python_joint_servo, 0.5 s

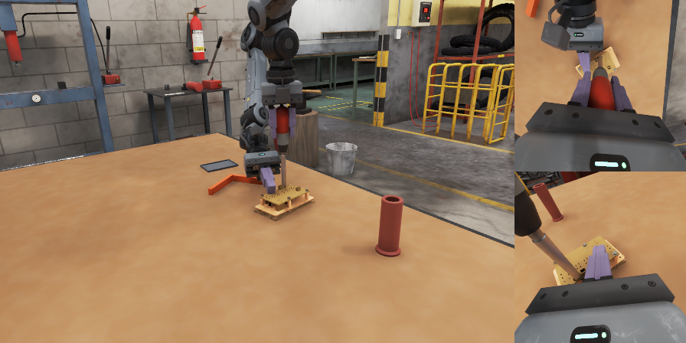R joints 24 27 -91 62 9 28 -147, 368 -7 55, 29 89 -35, 95 -31 0, 0. L joints 73 3 -115 95 -67 -19 -116, 321 -18 189, 0 1 -100, -88 48 1, 34. Torso joints 616. Base. Camera 819 714 400, -47 -82 -33, -86 51 -4
right.servo_j([0.426, 0.476, -1.588, 1.085, 0.152, 0.496, -2.558])
right.gripper.move(0.000)
left.servo_j([1.283, 0.052, -2.001, 1.664, -1.161, -0.323, -2.028])
left.gripper.move(0.034)
torso.move(0.616)
base.move(0.000, 0.000, 0.000)

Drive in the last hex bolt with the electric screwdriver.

right.servo_j([0.425, 0.477, -1.594, 1.086, 0.145, 0.479, -2.559])
left.servo_j([1.271, 0.060, -2.011, 1.664, -1.140, -0.338, -2.039])
left.gripper.move(0.000)
torso.move(0.615)
